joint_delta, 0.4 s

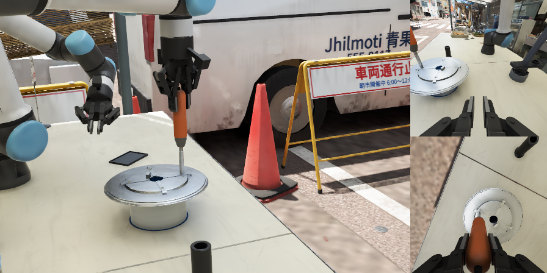R joints 30 14 82 96 89 -86, 508 -5 294, -1 1 -100, -90 -44 0, 32. L joints -29 -12 133 65 50 29, 330 242 188, -24 -87 -42, -97 22 9, 14. Camera 213 -1107 557, 29 91 -30, 95 -32 -4

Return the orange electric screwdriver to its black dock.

R500500503503500500490 L500500500500500499500
